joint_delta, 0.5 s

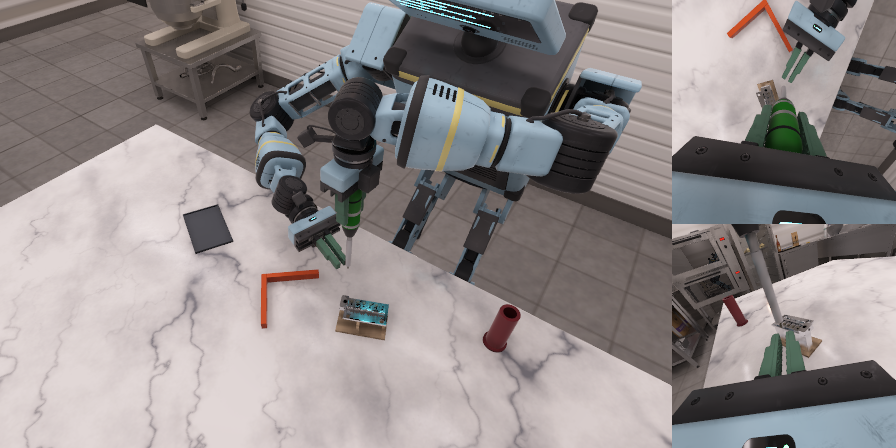R joints 71 50 -64 109 126 -18 112, 508 -67 98, 33 93 -17, 94 -34 -4, 7. L joints 138 3 -92 73 -72 94 -24, 518 -39 267, 0 -1 -100, -100 7 0, 35. Torso joints 367. Base. Camera 989 261 798, -58 -40 -71, -58 81 1

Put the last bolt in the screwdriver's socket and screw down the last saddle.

R342618686524636378367533 L492583497573490497489465
